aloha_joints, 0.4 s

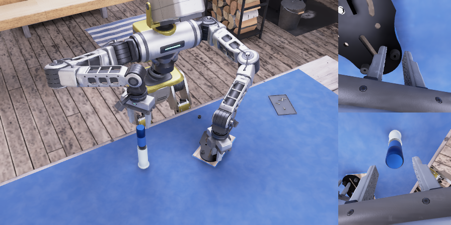R joints 119 67 -102 119 -73 98 107, 361 -277 1013, 0 0 -100, -82 -57 0, 58. L joints 89 4 -108 65 97 -73 148, 500 -9 813, 0 0 -100, 100 -5 0, 28. Torso joints 362. Base. Camera 1171 -601 1854, -65 36 -68, 48 88 0
[1.548, 0.062, -1.883, 1.136, 1.687, -1.282, 2.581, 0.25, 2.080, 1.173, -1.780, 2.073, -1.274, 1.703, 1.863, 0.53, 0.362, 0.000, 0.000, 0.000]

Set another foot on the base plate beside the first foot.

[1.558, 0.066, -1.877, 1.145, 1.690, -1.291, 2.583, 0.27, 2.080, 1.173, -1.780, 2.073, -1.274, 1.704, 1.864, 0.53, 0.362, 0.000, 0.000, 0.000]
